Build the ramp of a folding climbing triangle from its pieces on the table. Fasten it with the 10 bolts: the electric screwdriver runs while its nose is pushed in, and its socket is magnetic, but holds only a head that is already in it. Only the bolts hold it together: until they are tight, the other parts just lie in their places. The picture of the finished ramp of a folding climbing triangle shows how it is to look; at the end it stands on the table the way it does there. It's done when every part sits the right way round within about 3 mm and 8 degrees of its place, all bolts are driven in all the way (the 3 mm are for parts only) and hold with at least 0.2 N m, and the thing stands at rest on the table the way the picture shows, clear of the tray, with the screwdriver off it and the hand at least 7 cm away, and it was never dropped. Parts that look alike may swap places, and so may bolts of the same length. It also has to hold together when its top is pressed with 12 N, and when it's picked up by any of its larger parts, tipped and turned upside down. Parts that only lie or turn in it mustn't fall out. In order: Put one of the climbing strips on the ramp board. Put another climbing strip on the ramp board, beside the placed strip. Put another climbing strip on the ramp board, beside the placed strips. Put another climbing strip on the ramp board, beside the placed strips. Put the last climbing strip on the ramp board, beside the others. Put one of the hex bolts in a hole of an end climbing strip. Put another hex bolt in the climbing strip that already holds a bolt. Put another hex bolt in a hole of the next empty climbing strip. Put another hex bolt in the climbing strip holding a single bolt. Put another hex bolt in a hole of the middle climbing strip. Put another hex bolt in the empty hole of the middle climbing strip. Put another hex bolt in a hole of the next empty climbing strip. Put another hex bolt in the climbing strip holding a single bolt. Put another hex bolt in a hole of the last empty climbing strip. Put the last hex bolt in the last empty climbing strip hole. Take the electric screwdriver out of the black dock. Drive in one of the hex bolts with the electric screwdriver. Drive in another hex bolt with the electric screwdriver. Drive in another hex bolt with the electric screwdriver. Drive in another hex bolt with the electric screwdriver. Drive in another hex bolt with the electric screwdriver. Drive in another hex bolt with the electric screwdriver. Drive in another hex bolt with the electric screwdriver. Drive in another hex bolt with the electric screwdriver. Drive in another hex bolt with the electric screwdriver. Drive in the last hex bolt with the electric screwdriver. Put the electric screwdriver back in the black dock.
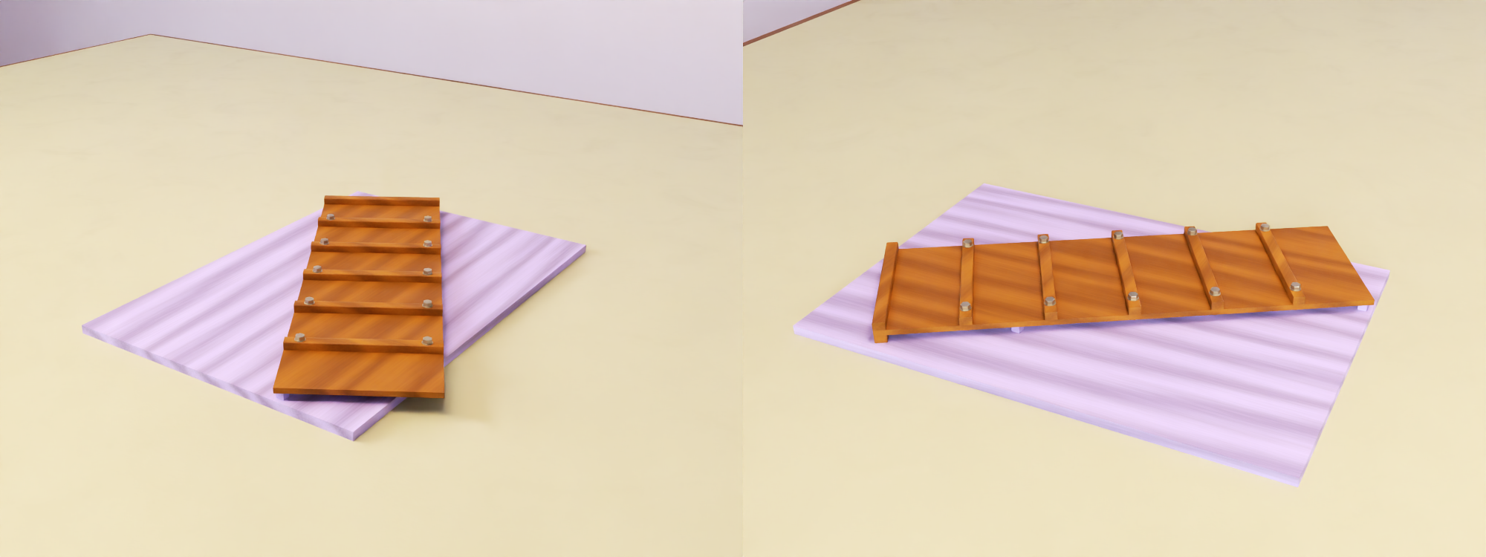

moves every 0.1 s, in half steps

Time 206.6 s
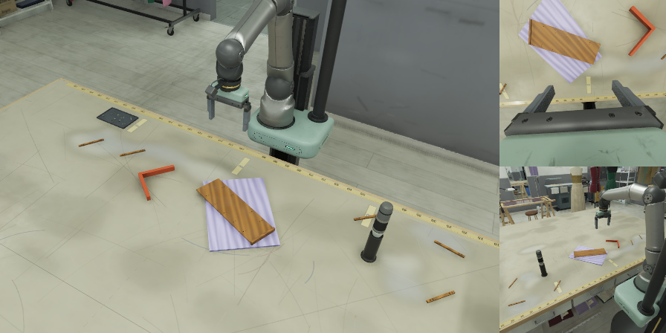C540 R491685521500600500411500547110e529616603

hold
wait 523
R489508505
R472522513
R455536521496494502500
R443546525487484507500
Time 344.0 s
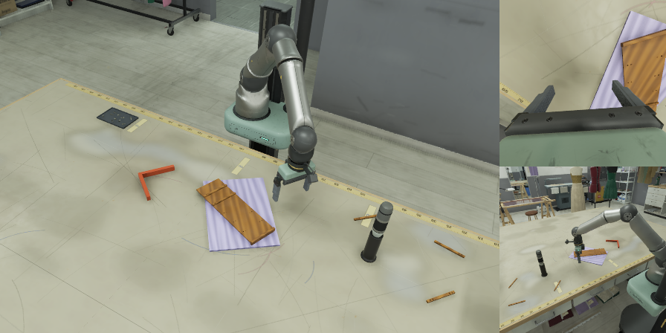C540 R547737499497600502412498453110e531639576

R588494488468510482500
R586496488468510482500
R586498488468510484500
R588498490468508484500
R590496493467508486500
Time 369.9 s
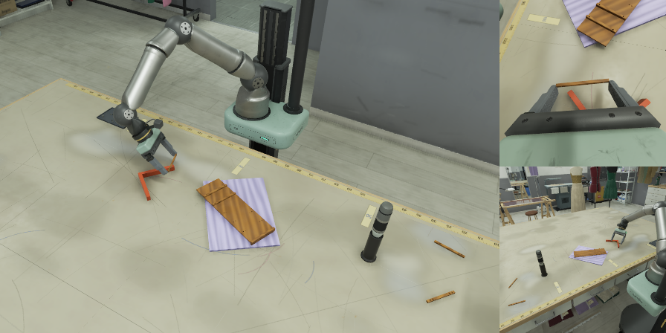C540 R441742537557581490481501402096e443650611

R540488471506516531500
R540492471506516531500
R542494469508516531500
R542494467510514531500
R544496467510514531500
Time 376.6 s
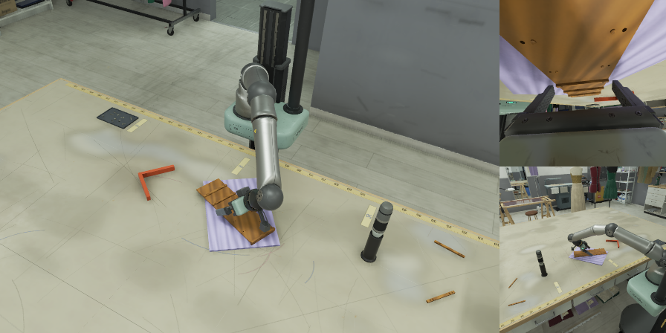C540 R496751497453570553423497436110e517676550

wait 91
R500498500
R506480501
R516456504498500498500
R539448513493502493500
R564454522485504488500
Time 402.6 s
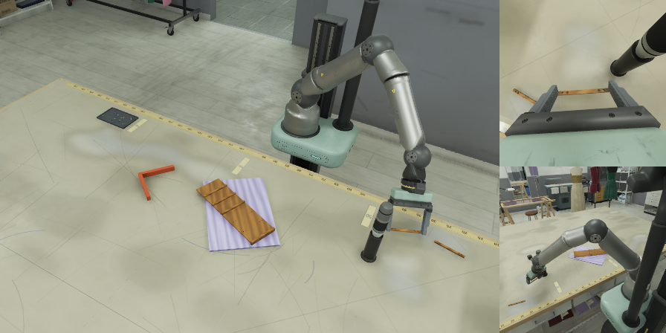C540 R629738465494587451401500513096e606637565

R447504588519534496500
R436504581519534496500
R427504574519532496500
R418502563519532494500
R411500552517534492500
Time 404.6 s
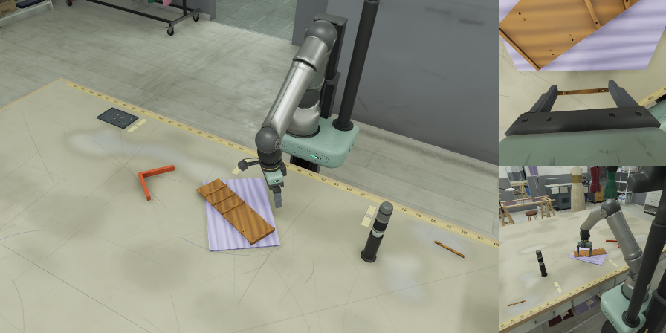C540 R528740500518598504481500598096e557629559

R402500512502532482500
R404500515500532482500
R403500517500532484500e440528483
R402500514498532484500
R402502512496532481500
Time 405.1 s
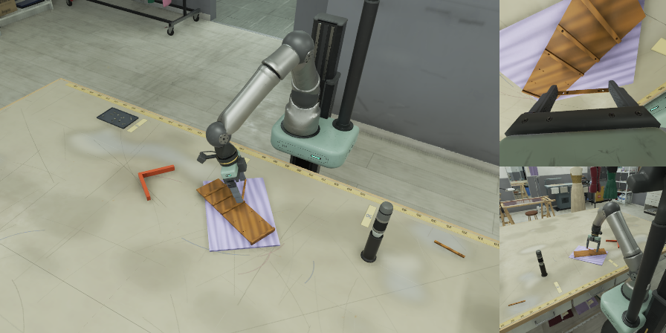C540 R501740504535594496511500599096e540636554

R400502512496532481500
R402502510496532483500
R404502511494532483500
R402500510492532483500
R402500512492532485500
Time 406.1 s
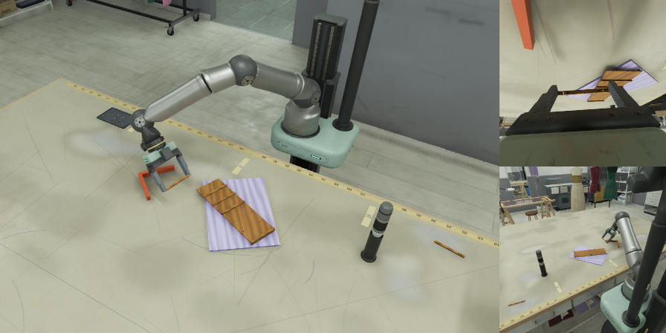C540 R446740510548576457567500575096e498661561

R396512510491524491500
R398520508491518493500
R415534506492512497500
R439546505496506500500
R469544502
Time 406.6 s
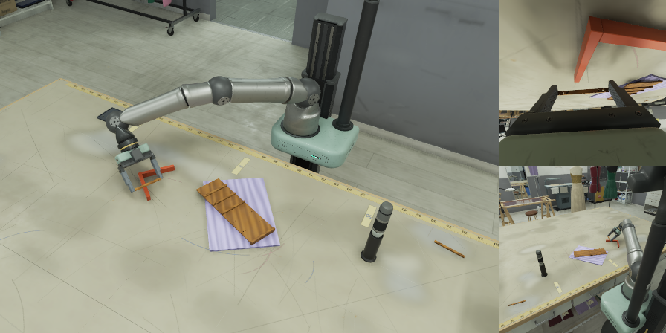C540 R422747512545571446577500564096e481687571

R490536501
R498518500
R500508500
hold
hold
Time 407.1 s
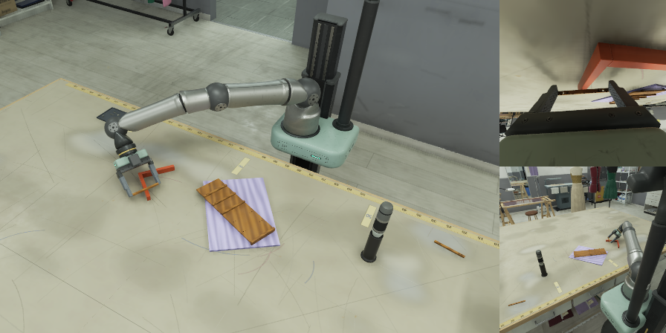C540 R421752513545571445577501564096e479692572

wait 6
R500502500
R500504500500500500514
hold
hold
hold
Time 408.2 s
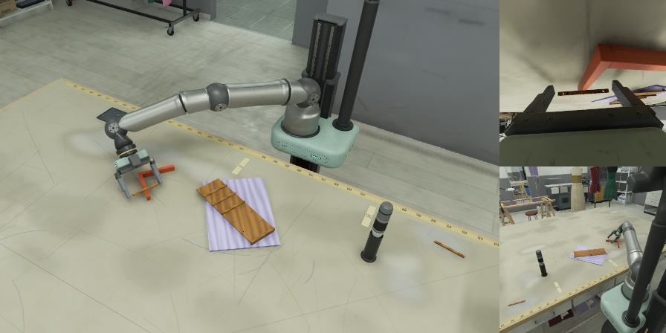C540 R421753513545571445577501564110e479692571

R500500500504500502500
R500498498513500510500
R502498496520500517500
R504498497524502519500
R502500498528502521500
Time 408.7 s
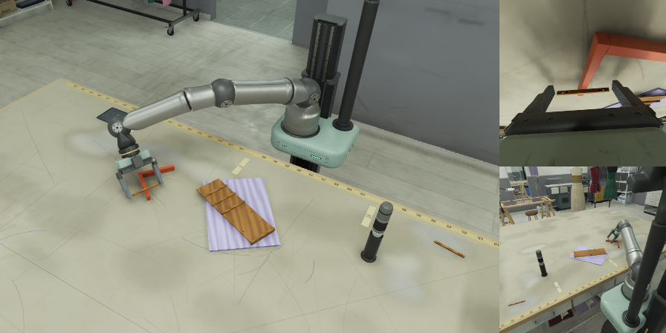C540 R422753512535583457577500563110e484685566

R502500498527500523500
R502500498527500523500
R502500500528500521500
R502500498528500521500
R500500498527500523500e544490453
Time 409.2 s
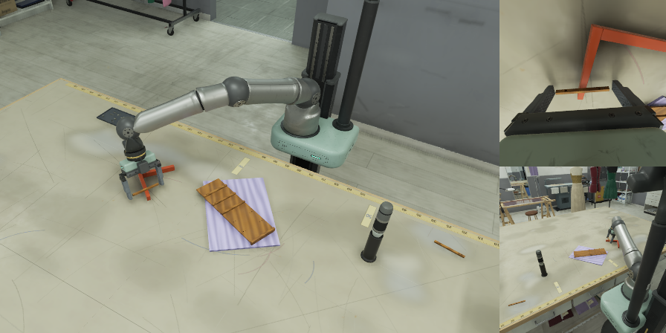C540 R422753512516597481577500563110e495676555

R502498498527500523500
R502500498530500522500
R500500498530500522500
R500502496528500521500
R500500498527500523500
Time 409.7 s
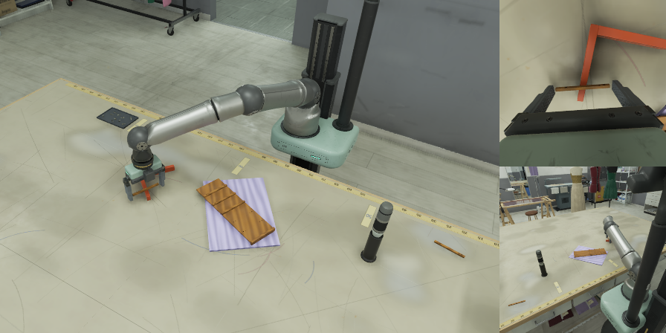C540 R422753511495600507577500563110e506677543

R500500498527500523500
R500502498528500521500
R500502498528500521500
R502500498527500523500
R502500500527500523500
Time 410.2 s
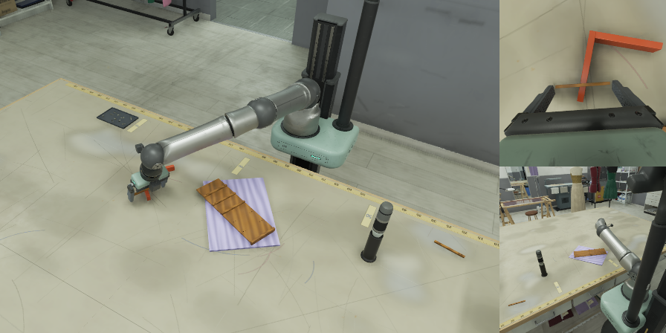C540 R423753511474591532577500563110e516682534

R500500500528500521500
R498500500528500521500
R500500498527500523500
R502500498526500521500
R502500500520500517500
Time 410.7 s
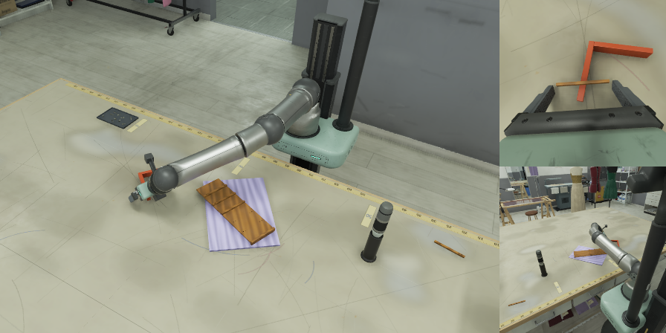C540 R423753511457573553577500563110e523693527

R502500500511500509500
hold
R500500500
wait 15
R500500502500502500500
hold
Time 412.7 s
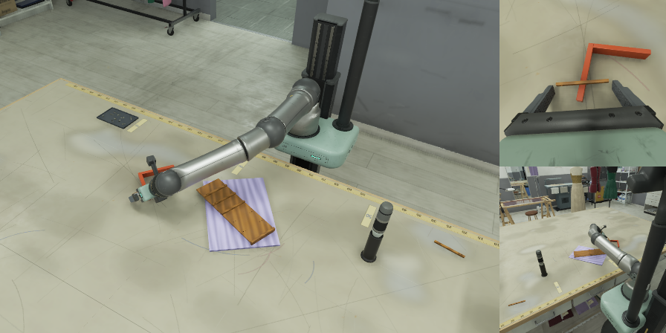C540 R423753511456571555578500563110e525696526

hold
R500500500502500500478
hold
hold
hold
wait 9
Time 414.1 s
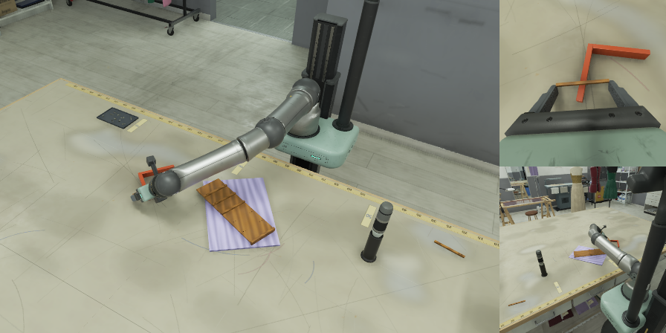C540 R423753511456570556578499563096e524696527

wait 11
R500498500
R506478497498500498500
R517454494497500496500
R538450488487500490500
R556464483478500483500e545432497
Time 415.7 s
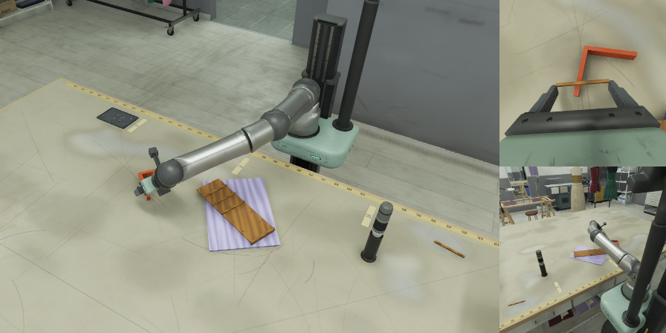C540 R429744509460576550578500563096e528689526

R565474482474500479500
R565482480473500477500
R565488480471500476500
R565492480471500476500
R565494480471500474500
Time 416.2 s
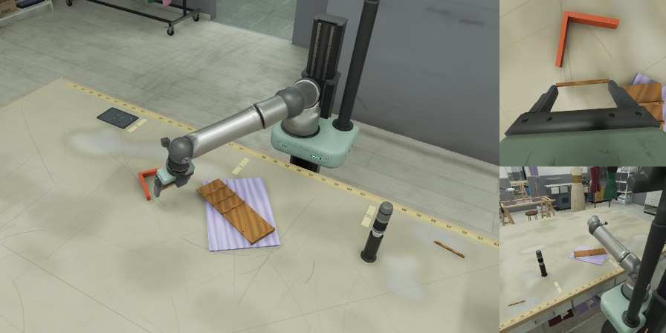C540 R447740503478594527577500563096e537669529

R563496479471500474500
R563498479471500476500
R563498479471500476500
R563498481471500474500
R562498483471500474500
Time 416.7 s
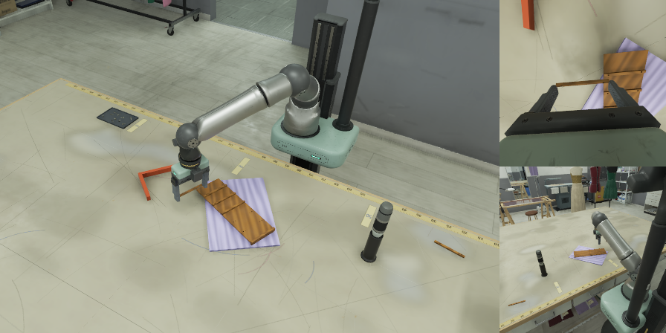C540 R464740498501600500577499564096e540654537

R564498484471500476500e504458531
R564498484471500476500
R565498482471498474500
R560498483471498474500
R560498483471500476500
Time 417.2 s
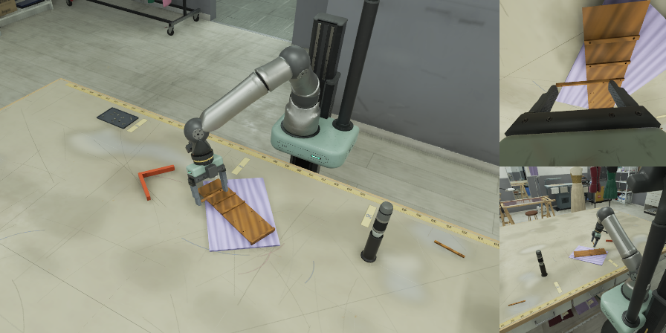C540 R482739493524593472577500564096e539644546

R562498483471500476500
R564500484471500474500
R563504481471500474500e488492513
R565514482473500477500
R567524482476498481500
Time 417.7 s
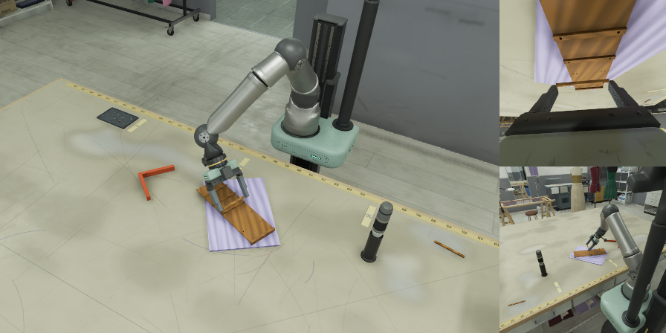C540 R500741488543575450577500564096e537640552

R548532490485498488500
R527538495495500493500
R510530497
hold
hold
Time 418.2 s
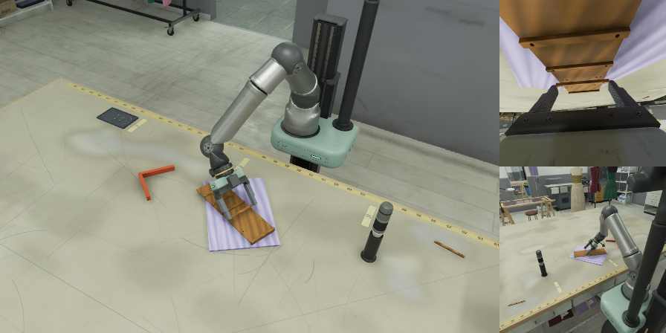C540 R505748487546571446576499564096e534642550

hold
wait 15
R502500498
R507502493
R507504489500502498500
R507506489
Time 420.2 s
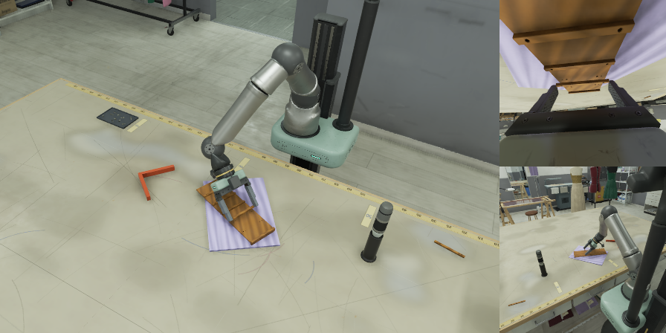C540 R506748485546571446577499564096e535643549

R505508493
R502508496
R500508500
R500506500
R500506500
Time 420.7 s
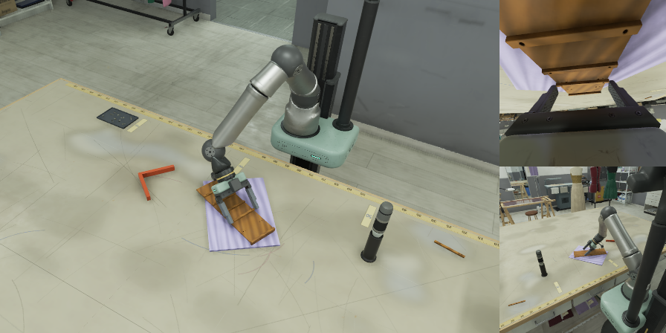C540 R507750485546571446577498564096e534644548

R500504498
R500504498
hold
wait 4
R500502500500500500514
hold
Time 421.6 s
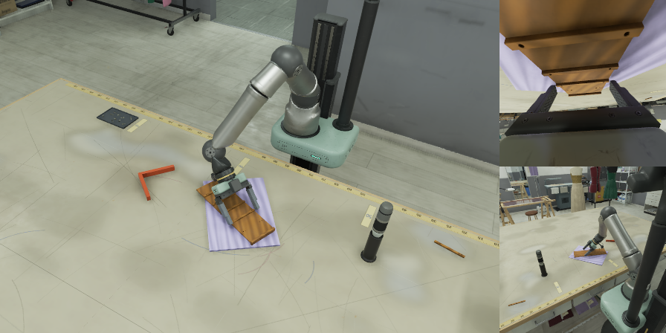C540 R507751485546571446577499564110e534644548

hold
hold
hold
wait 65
R504490500
R512468501502498500500
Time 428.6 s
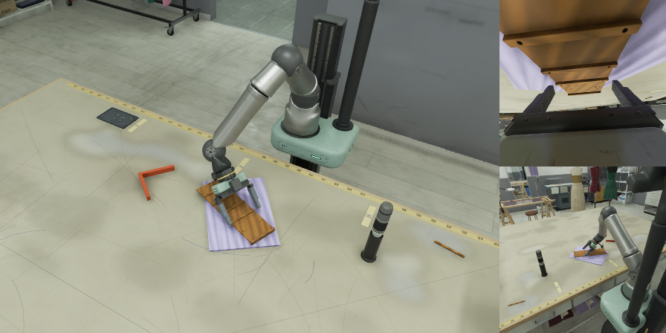C540 R507749485546571446577499564110e535643548

R532452504504494502500
R564454508507488507500
R585466510513482512500
R589478511516476516500e570468519
R588490509516472518500
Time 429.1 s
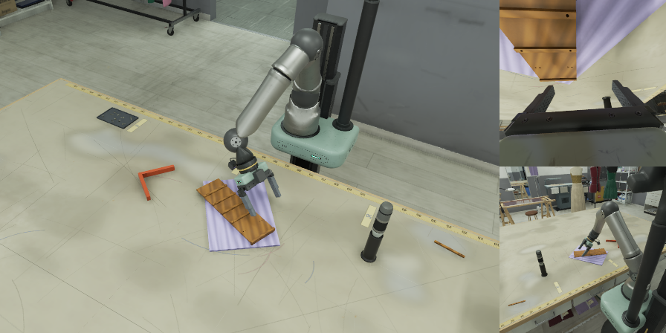C540 R527740487545580461566499575110e549633555

R586496506516472520500
R582500506516472520500
R582500508514472520500
R579498510513472522500
R581496510511472524500
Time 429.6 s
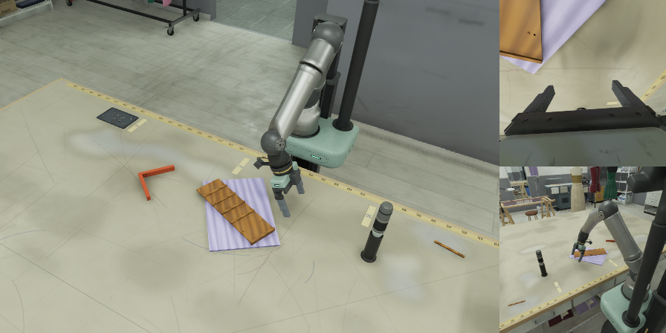C540 R549739489535592484544499590110e564629559

R584498508509472523500
R584498508509472523500
R584498506509472523500
R584502506507472523500
R586502508505472525500e565504514
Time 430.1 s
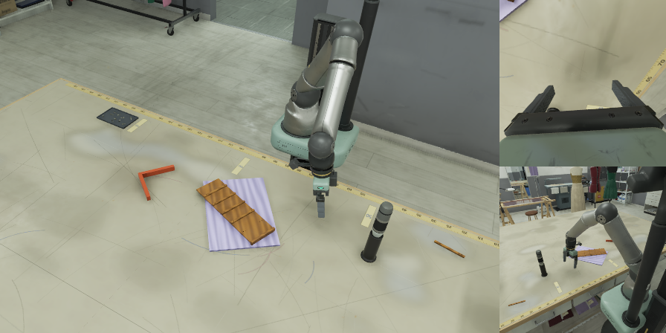C540 R572739491516599498518499598110e580628563

R584502506503472525500
R582502504503472525500
R581502500501472524500
R585500496499472524500
R586500492499472526500
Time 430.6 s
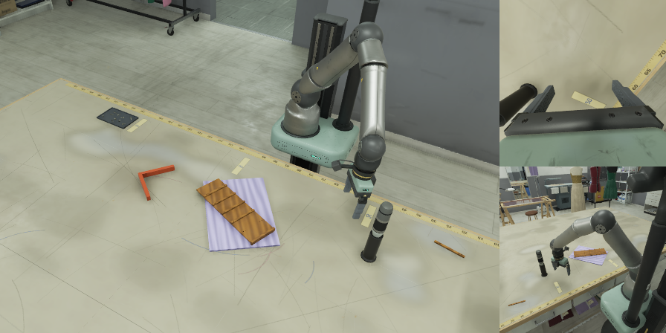C540 R596739492492600500491499600110e597630567

R584498488497472526500
R583496482495472524500
R581494478493472523500
R584496474493472523500e567540510
R582498472491472523500
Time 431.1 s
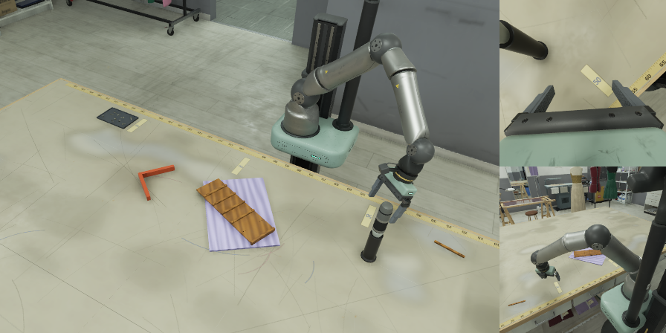C540 R619738486470595489465499594110e615639570

R581498465489472523500
R579496463489472523500
R577496463487472523500
R575496461485472520500
R575496459485472520500
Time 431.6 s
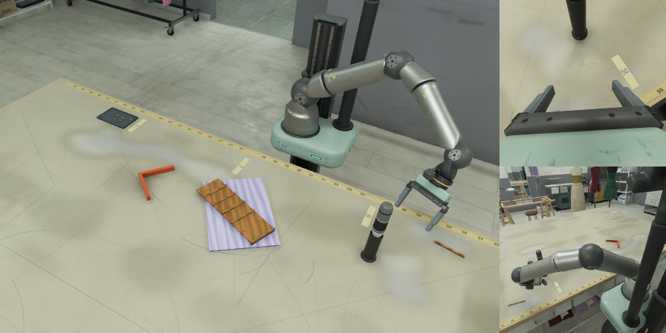C540 R640737475457585469441499581110e630653571

R577498459483470520500
R581498459484470518500
R584500458484474516500
R586504454484478512500
R579510459489484509500
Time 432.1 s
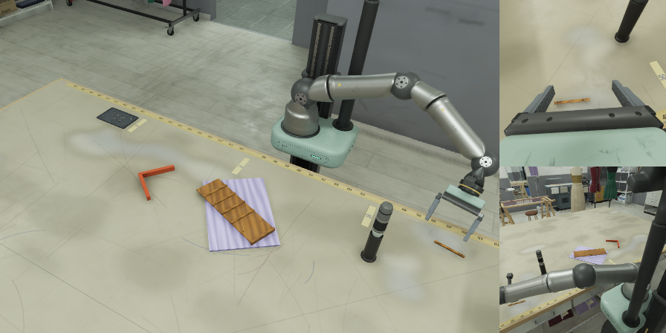C540 R663737464455572447424499565110e640670568

R558520471
R534526482498498500500
hold
R502504498
hold
hold
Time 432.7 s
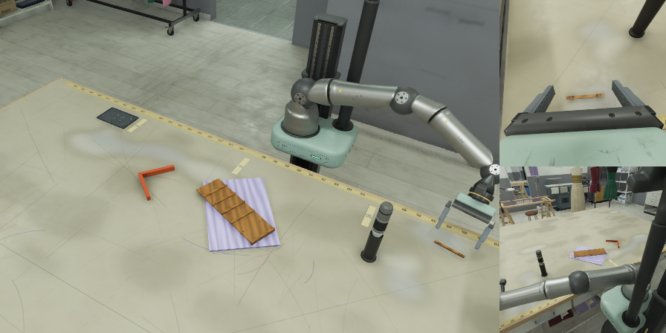C540 R670741461455571446423500563110e641682563

hold
hold
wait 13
R500510500
R500530502
R498546502
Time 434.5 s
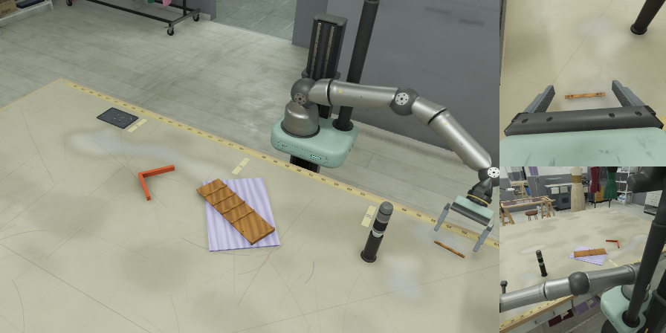C540 R670745461455571446423500563110e642683563

R498550500
R500544500500498502500
R500532500
R498520500
R498512500
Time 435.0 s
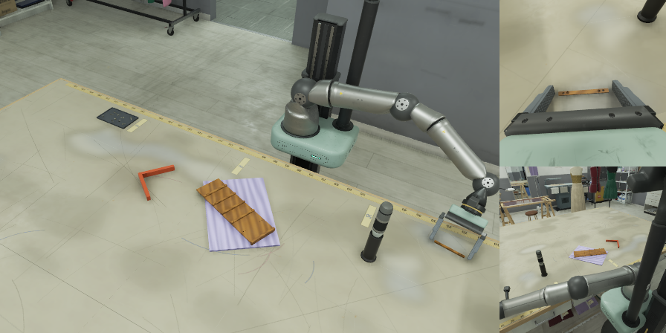C540 R669754461455570445422499563110e643688562

hold
hold
hold
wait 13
R500500500500500500478
hold
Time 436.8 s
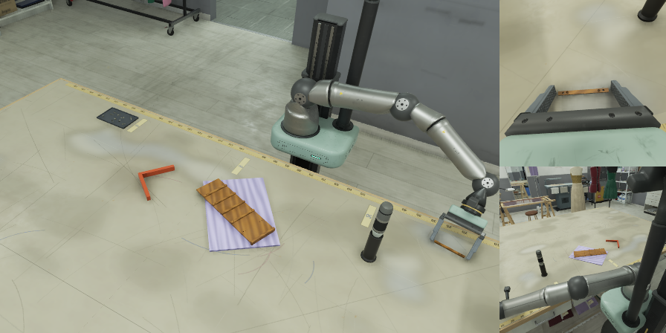C540 R669755461455570445422499563097e643688563

hold
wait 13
R500496500
R496474500
R488448503500500498500
R461434507502498496500
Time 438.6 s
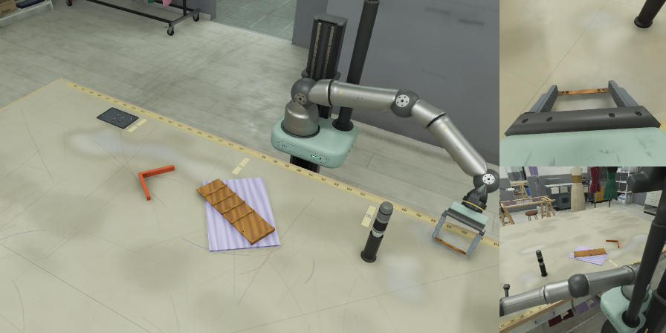C540 R668749461456571445422500563096e642683564

R434436514506494497500
R413454518509490493500
R403474519513488492500
R397488520515486490500
R395496520517484490500
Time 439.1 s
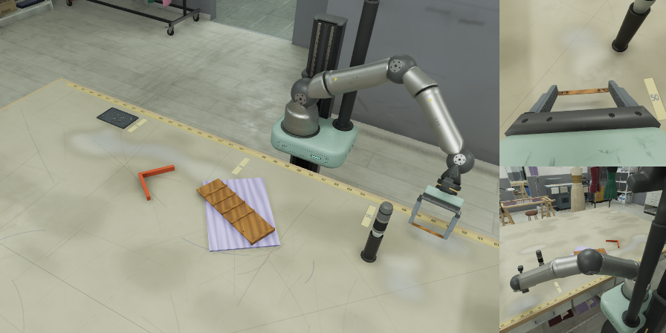C540 R645738465466579448416500554096e631654571

R395500520517482490500
R397502520519482490500
R397502520519484490500
R397502520519484490500
R397502522519482492500
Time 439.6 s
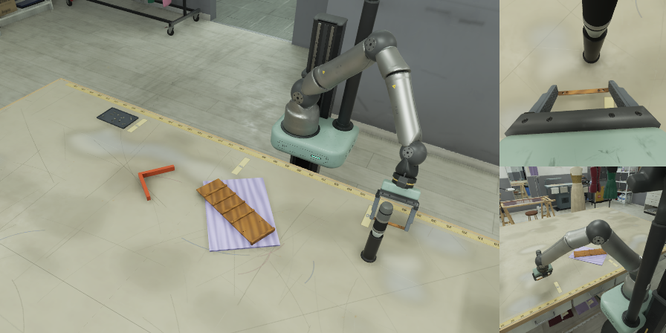C540 R616739471482589458408500539096e607635568

R396500524521482492500
R396502524521482494500
R395502522521482494500
R397502518521482494500
R397500516521482494500
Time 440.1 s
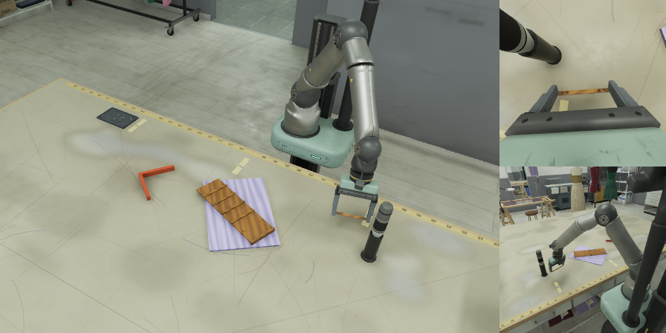C540 R587739477494596474403500523096e581628564

R397502520521482496500
R397502522521482496500
R397502522523482497500e449506486
R393502521522482499500
R395500520520482500500
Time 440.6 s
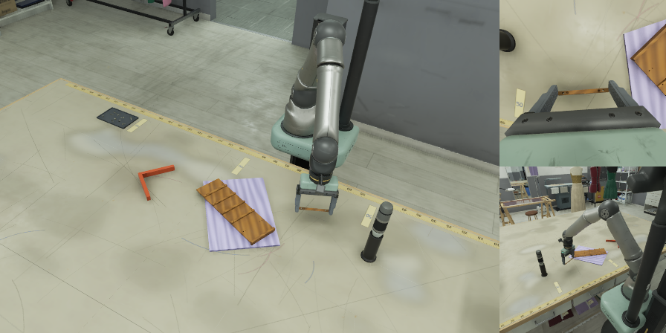C540 R559739482500600493400500505096e565628560

R397500522520482500500
R399502522522482501500
R397502522522482501500
R394504523522482503500
R394502523520482504500
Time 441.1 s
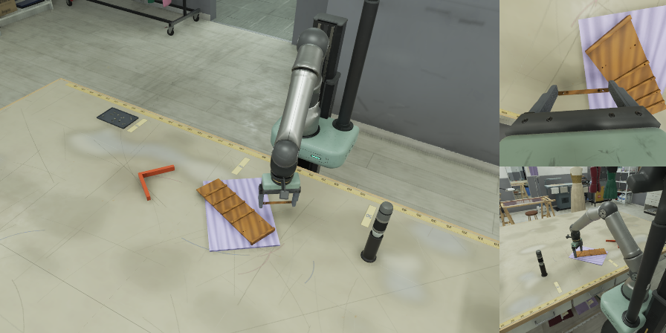C540 R530739488499599513401501488096e552633554

R395500522520482504500
R396502524522482505500
R396502524522482505500
R395500522519482506500
R395502520519482508500
